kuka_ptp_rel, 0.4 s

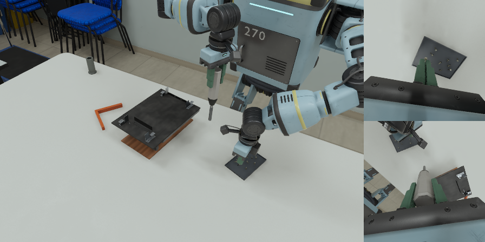R joints 108 11 -82 85 -87 99 -1, 463 2 345, 0 0 -100, 97 -24 0, 34. L joints 99 28 -119 89 -89 58 -26, 464 156 66, -6 -5 -100, -100 -7 6, 2. Torso joints 492. Base. Camera 1107 371 826, -59 -46 -67, -63 77 3

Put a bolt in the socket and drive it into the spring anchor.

R: PTP_REL {A1 -0.01, A2 0.09, A3 0.02, A4 0.07, A5 0.01, A6 -0.01, A7 -0.02}
R: GRIP(1.0)
L: PTP_REL {A1 -12.42, A2 7.09, A3 19.58, A4 -7.04, A5 25.80, A6 -2.82, A7 -38.86}
L: GRIP(0.2)
